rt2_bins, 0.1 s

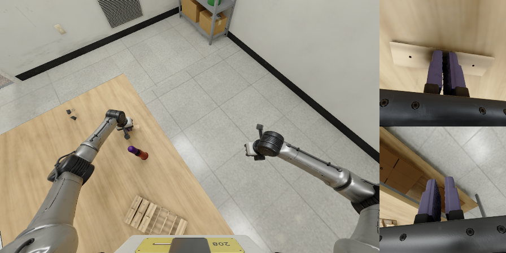R 342 -300 947, 1 0 -100, 0 -100 0, 10. L 533 402 777, -1 0 -100, -27 96 1, 7. Base. Head 0 69. Camera 216 0 1612, 37 0 -93, 0 -100 0

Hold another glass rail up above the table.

0 128 128 128 128 128 128 228 127 125 133 128 128 123 255 128 128 128 128 128
